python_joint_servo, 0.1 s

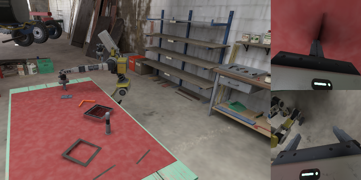R joints 136 84 -110 126 -71 107 -1, 300 -340 240, 0 0 -100, 71 -71 0, 110. L joints 85 19 -107 39 -78 75 -28, 606 224 13, 0 0 -100, -74 -67 0, 0. Torso joints 332. Base. Camera -336 2150 894, 4 -91 -40, -100 -6 3
right.servo_j([2.365, 1.465, -1.928, 2.196, -1.242, 1.870, -0.022])
right.gripper.move(0.110)
left.servo_j([1.481, 0.323, -1.862, 0.676, -1.370, 1.306, -0.494])
left.gripper.move(0.000)
torso.move(0.332)
base.move(0.000, 0.000, 0.000)

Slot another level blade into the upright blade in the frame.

left.servo_j([1.509, 0.338, -1.859, 0.706, -1.369, 1.327, -0.481])
